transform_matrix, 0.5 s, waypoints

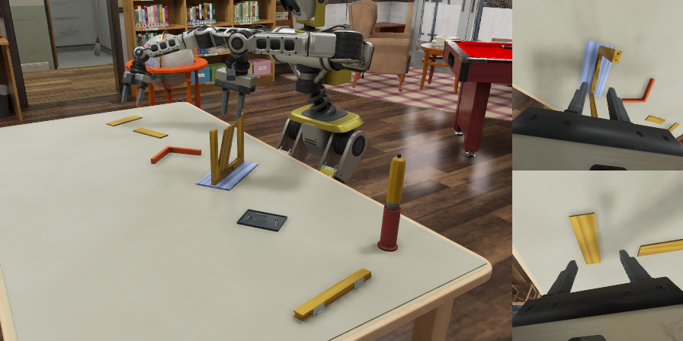R 393 -689 85, 38 9 -92, -27 96 -1, 77. L 486 98 222, 7 -13 -99, 41 -90 15, 36. Base. Camera 1366 1156 613, -63 -68 -39, -73 68 0
right matrix: -0.882 -0.274 0.382 0.393 -0.258 0.962 0.095 -0.689 -0.394 -0.015 -0.919 0.085; gripper: 0.077
left matrix: 0.910 0.408 0.074 0.486 0.414 -0.901 -0.131 0.098 0.013 0.150 -0.989 0.222; gripper: 0.036
base: 0.000 0.000 0.000

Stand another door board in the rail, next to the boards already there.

right matrix: -0.895 -0.167 0.413 0.391 -0.155 0.986 0.064 -0.708 -0.418 -0.007 -0.909 0.086
left matrix: 0.910 0.408 0.074 0.487 0.414 -0.901 -0.132 0.098 0.013 0.150 -0.989 0.221
